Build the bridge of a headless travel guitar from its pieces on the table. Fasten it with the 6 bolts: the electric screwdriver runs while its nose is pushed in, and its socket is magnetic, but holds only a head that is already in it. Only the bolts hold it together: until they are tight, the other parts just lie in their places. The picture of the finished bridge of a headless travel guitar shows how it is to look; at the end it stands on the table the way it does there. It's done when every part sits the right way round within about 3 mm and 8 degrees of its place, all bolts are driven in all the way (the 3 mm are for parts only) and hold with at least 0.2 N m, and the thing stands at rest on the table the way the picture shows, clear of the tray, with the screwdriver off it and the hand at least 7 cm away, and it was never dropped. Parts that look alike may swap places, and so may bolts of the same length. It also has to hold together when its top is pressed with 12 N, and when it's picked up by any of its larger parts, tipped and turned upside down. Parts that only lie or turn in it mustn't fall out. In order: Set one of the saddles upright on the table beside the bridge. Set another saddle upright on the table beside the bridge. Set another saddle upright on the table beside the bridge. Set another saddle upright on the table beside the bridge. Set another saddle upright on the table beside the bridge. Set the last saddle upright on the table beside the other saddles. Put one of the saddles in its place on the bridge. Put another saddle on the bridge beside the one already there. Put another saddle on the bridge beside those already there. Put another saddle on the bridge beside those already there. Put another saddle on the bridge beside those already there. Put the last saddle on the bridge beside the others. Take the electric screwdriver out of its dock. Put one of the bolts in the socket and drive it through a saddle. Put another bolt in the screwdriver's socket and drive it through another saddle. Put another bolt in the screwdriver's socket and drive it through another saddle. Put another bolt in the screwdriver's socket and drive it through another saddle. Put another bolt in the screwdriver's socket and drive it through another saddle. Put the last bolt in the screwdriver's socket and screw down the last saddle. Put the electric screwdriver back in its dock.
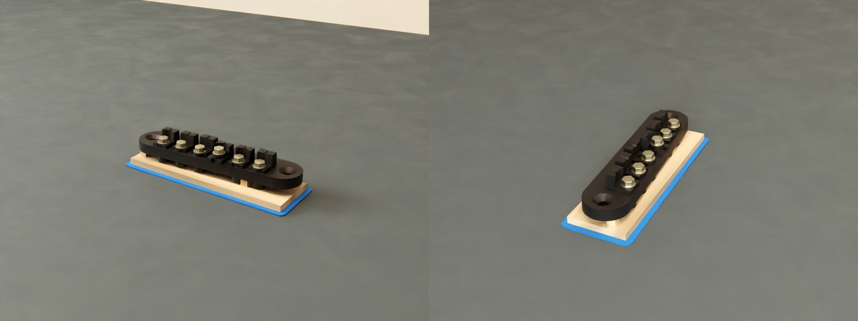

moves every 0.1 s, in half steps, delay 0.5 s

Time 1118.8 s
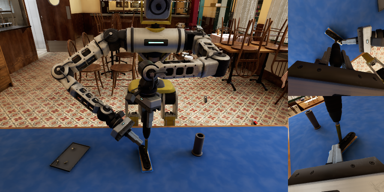C526 R496635403578546459453500412000e399573457 L500603395499600500446500584031e568548420

R500504500 L503510501
hold
R498506501 L500510500
hold
L500510500
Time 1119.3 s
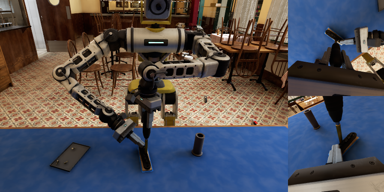C526 R498637403578547459453500412000e400575456 L500603395499600500446500584031e568549421

hold
hold
hold
hold
L500510500
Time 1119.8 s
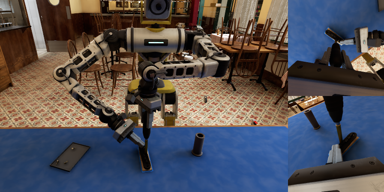C526 R498637403578546459453500412000e401576456 L500603395499600500446500584031e568549421

hold
hold
hold
hold
L502510499
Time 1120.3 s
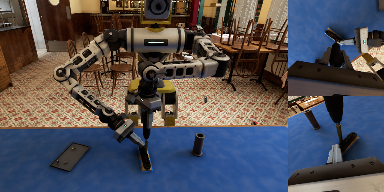C526 R498637403579546458453500412000e401576456 L500604395499600500446500584031e568549421

hold
hold
hold
hold
hold
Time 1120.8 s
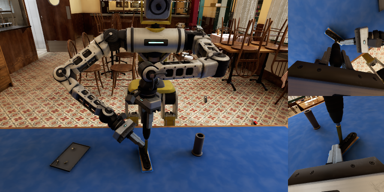C526 R498637403579546458453500412000e401576456 L500604395499600500446500584031e568549421

L500508500
hold
hold
hold
hold
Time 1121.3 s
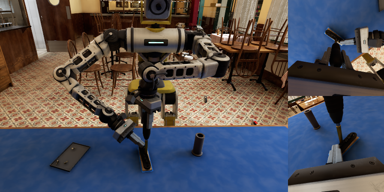C526 R498637403579546458453500412000e401576456 L500604395499600500446500584031e568549421

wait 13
L500504500
L500500500
L500494500
L500488500
L500482500
